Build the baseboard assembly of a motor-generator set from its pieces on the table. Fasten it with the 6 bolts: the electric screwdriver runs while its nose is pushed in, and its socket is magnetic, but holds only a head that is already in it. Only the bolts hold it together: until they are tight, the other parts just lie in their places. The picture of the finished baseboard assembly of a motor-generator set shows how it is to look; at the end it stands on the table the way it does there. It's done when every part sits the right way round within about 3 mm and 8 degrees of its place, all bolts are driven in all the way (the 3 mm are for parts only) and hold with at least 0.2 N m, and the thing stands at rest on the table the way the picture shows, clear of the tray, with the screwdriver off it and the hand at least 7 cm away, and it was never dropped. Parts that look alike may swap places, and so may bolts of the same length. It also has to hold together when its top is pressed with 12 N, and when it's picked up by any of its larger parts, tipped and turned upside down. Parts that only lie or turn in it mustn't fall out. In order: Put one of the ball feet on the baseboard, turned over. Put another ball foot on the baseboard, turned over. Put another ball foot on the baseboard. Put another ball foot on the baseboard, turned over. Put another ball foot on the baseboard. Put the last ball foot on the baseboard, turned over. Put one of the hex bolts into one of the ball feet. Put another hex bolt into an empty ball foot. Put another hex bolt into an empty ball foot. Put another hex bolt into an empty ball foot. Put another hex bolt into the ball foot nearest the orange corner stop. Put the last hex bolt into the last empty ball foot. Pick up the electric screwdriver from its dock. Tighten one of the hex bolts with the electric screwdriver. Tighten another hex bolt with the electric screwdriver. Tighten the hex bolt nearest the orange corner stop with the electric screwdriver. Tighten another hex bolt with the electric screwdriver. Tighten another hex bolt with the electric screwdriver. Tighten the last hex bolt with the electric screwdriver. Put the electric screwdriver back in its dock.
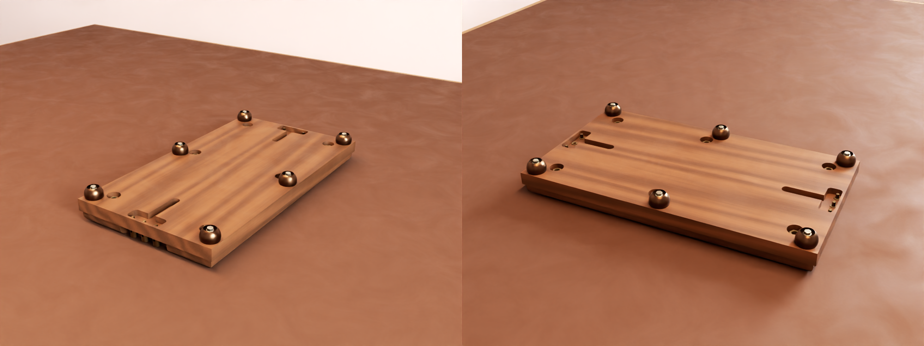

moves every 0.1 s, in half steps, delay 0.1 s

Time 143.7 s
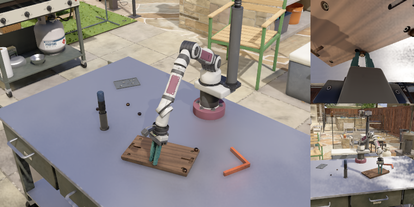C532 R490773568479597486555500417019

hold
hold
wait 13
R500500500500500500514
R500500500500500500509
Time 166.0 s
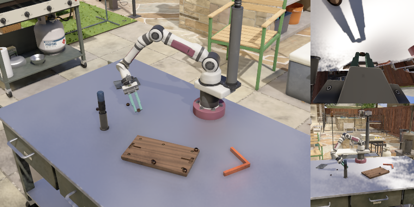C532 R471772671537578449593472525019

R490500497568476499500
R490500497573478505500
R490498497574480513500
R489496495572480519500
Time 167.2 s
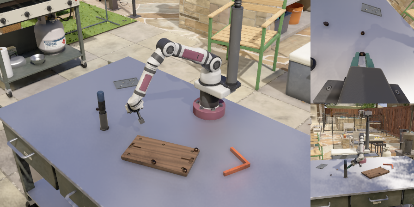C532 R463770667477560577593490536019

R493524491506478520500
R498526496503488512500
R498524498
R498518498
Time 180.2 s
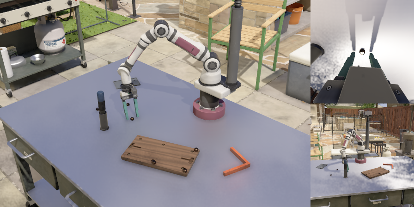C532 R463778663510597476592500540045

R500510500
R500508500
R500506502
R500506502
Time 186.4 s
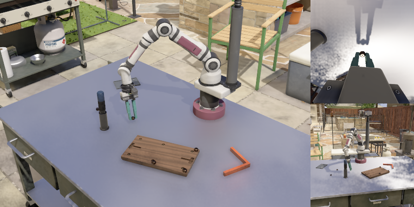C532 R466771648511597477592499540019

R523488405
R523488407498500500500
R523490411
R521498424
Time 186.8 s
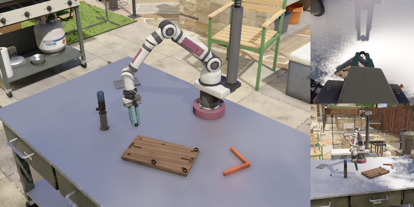C532 R471769628511597478592499540019

R516506438496500500500
R510512459
R506516477
R501514490
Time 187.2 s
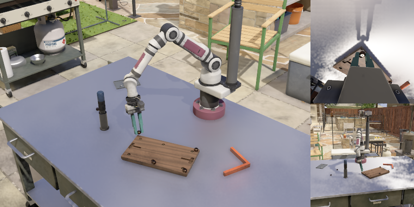C532 R474770617511597477591499540019

R500508496
R498504500
R498502502500500502500
hold
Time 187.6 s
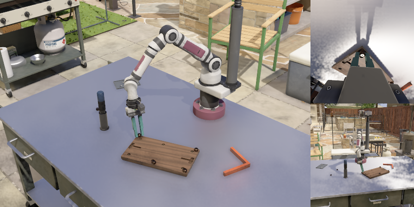C532 R474772616511597476592500540019

hold
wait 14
R500502498
R500504498
R500504500
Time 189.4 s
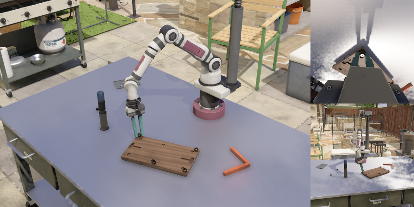C532 R474772616510597476592500540019

R500504500
R500504500
hold
hold
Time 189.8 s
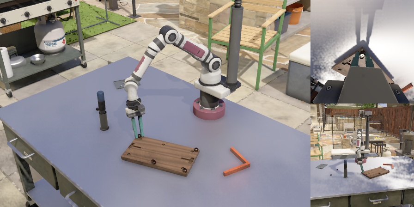C532 R474773616510597476592500540019

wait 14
R500500500500500500515
R500500500500500500509
hold
hold
hold
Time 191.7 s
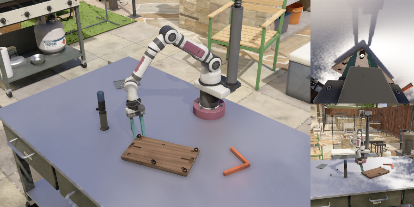C532 R474773616510597476592500540028

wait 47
R500496500
R498490502500500500517
R495486511
R490484523
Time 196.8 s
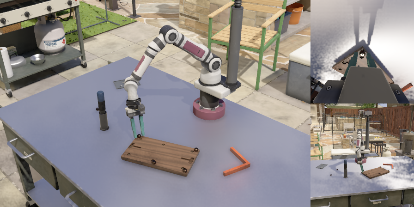C532 R473772616510597476592500540035

R484484544502500498500
R478488566
R474494583502500498500
R471500591502500496500
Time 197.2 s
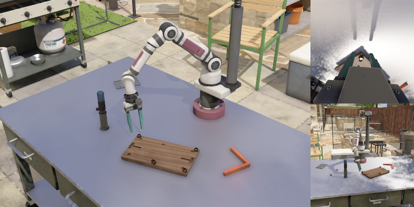C532 R470769628511597476592499540045

R472504599504500496500
R474506605
R478508605502502498500
R480510600
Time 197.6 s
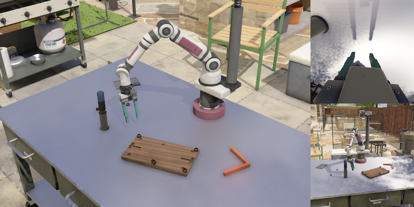C532 R464769649514596477592497540045

R480508598
R480506602500500502500
R480504604
R480506602
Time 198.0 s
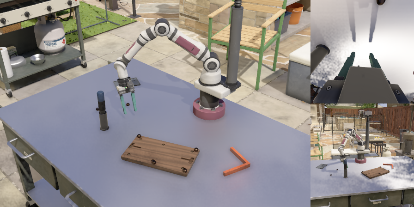C532 R459771671513596475592497539045

R482508598502498504500
R483510592
R489514575502500504500
R494516557502500504500
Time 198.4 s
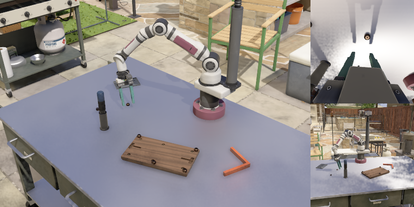C532 R456772692512596475592499540045

R497516534
R500514516
R501510506
hold
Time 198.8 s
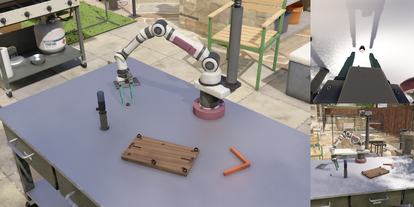C532 R456775698511596476592500540045

hold
hold
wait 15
R500504502
R498508502
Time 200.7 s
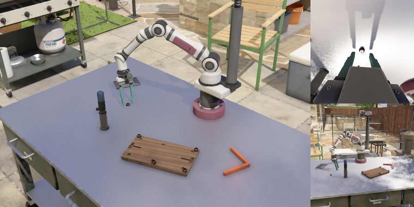C532 R455776698511597476592500540045

R496508500
R496508500
R496508500
R498508500
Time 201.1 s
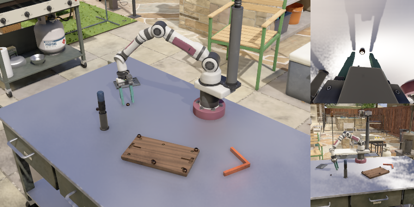C532 R455778698511597476592500540045

R498506500
R500506502
R500506502
R500508500
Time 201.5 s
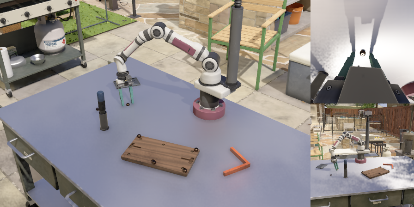C532 R455779699511597476592500540045

R500506500
R502506500
R502506500
R500500500
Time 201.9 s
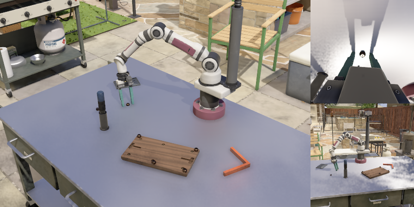C532 R454780699510597476592500540045

hold
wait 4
R500500500500500500460
R502500500500500500460
R502500500500500500460
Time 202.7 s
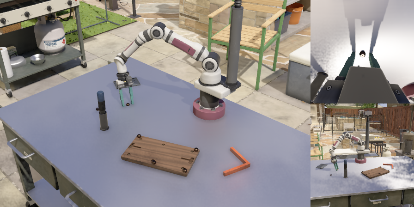C532 R455780699510597476592500540028

R500500500500500500473
hold
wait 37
R500494500
R500488498
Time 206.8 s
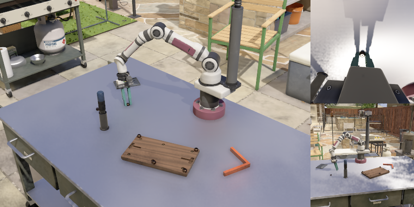C532 R455780699510597476592500540019

R503482490
R504476476
R510476455498498498500
R516478434498498496500
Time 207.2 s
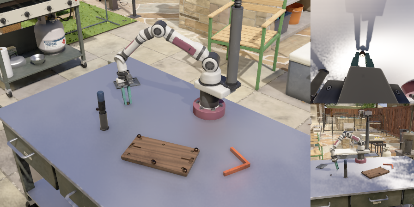C532 R455775695510597476592500540019

R524484417497498494500
R529490405
R533494404500498496500
R533496408500498496500
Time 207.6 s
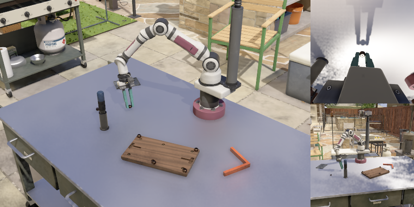C532 R461772676513596476591498541019

R537496406498496496500
R539494402498496496500
R545494403500496498500
R549496405500496498500
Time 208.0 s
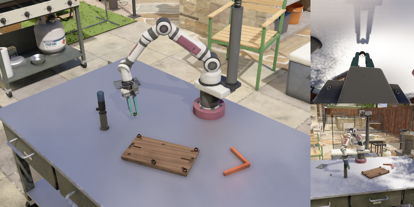C532 R468771656516596478590496543019

R551494409498494498500
R552492413498494498500
R555492410498494500500
R559492410498494500500
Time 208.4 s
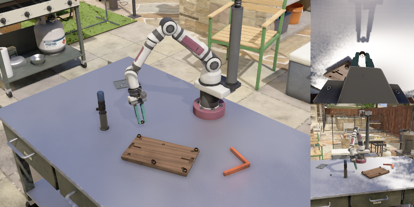C532 R480770636517596479588495547019

R560492414498494502500
R556494416498494502500
R560496420496494500500
R567498421496492500500
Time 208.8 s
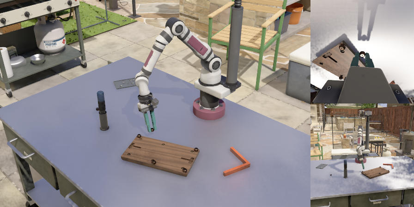C532 R492769618515597480586497551019

R561502430496494502500
R552506441496496502500
R538512460496496500500
R522516478
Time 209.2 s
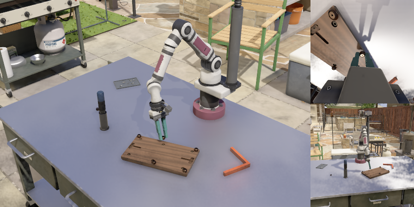C532 R505770604514597479584499555019

R509514489
R504510496
hold
R500502500
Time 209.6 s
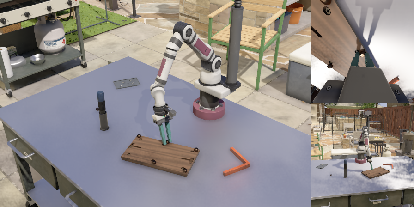C532 R507773602515596478583500555019

hold
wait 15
R498500502
hold
hold
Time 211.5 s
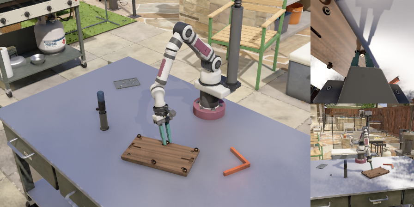C532 R506773602515596478583500555019

R500502502
hold
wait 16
R500500500500500500514
R500500500500500500509
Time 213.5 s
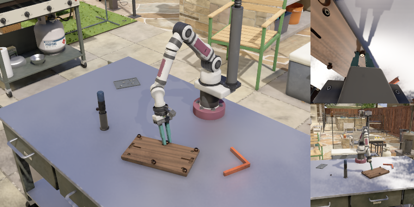C532 R506773602515596478583500555019

hold
hold
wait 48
R500492500
R498484500500502500517
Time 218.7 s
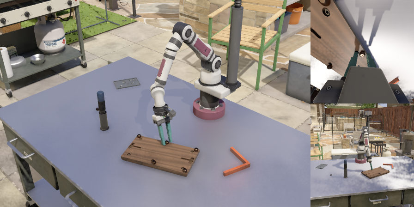C532 R506773602515596478583500555028

R491478507498506498500
R480472518497512494500
R463468534495522490500
R449468549493530489500
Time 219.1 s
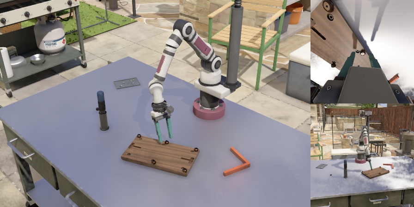C532 R503767605516596475587498549045

R441472556489536487500
R435478559487540487500
R430482563485542487500
R428484567483544488500
